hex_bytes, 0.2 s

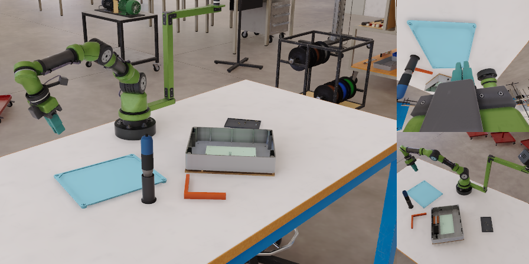R -442 603 1453, 27 92 29, -75 1 67, 6. Camera 803, 0 39 92, 100 0 0

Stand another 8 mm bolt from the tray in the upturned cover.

92E8BC9AC85B7C97FDEF1
